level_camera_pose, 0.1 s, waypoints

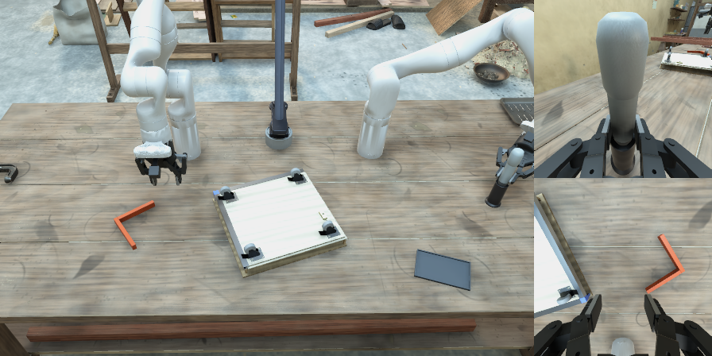R -283 860 908, 0 100 0, -100 0 -1, 59. L 735 938 1004, -66 34 -67, -72 0 70, 29. Camera 1812, 0 69 73, 100 0 0
R429715477500600500400500499059 L684735501434534433428500570029

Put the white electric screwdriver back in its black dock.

R429715477501600500400501498059 L684734501434534433428500570019
